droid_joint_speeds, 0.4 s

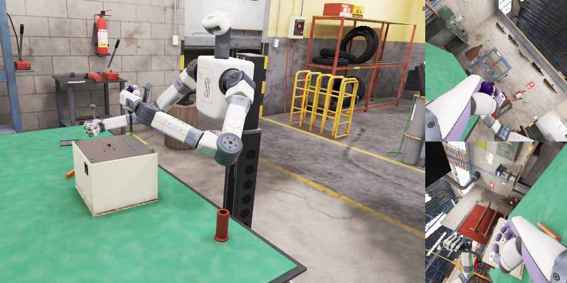R joints 35 23 -25 56 140 -74 0, 598 -124 197, -42 85 32, 90 44 1, 0, tips 18 36 106, 18 58 108, 6 43 74, -10 41 66, -21 39 59. L joints 38 43 -36 107 139 -42 19, 479 47 377, -50 -86 11, -87 48 -12, 0, tips 35 -64 103, 20 -37 69, 5 -36 69, -9 -32 65, -22 -30 62. Torso joints 679. Base. Camera 834 1456 655, -44 -84 -32, -89 45 5

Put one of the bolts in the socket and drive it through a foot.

[0.00, 0.00, 0.00, -0.01, 0.00, 0.00, 0.00, 1.00, 0.000, 0.000, 0.000, 0.000, 0.000, 0.000, 0.000, 0.000, 0.000, 0.000, 0.000, 0.000, 0.000, 0.000, 0.000, 0.01, 0.00, -0.03, -0.03, 0.04, 0.00, -0.04, 1.00, 0.000, 0.000, 0.000, 0.000, 0.000, 0.000, 0.004, 0.000, 0.000, -0.004, -0.001, -0.002, 0.000, 0.000, 0.000, -0.001, 0.000, 0.000, 0.000]
